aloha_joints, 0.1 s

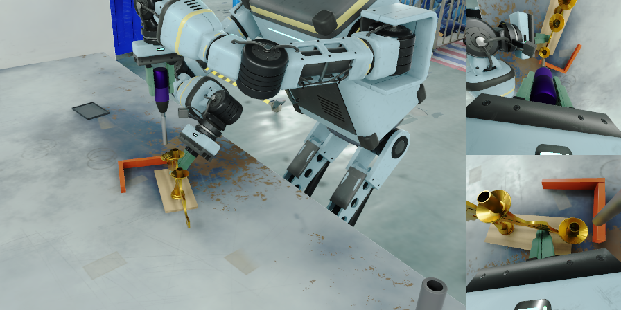R joints 84 14 -83 108 9 -93 83, 517 6 781, 72 2 -69, 3 -100 -1, 0. L joints 119 -3 -69 72 81 -111 -26, 511 -63 984, 0 2 -100, 99 -17 -1, 36. Torso joints 362. Base. Camera 1000 1012 1442, -48 -73 -48, -84 54 1
[2.069, -0.060, -1.206, 1.262, 1.415, -1.937, -0.449, 0.33, 1.462, 0.248, -1.447, 1.890, 0.160, -1.632, 1.448, 0.00, 0.362, 0.000, 0.000, 0.000]

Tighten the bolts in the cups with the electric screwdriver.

[2.071, -0.063, -1.206, 1.253, 1.416, -1.939, -0.452, 0.00, 1.456, 0.249, -1.450, 1.870, 0.172, -1.618, 1.444, 0.05, 0.362, 0.000, 0.000, 0.000]
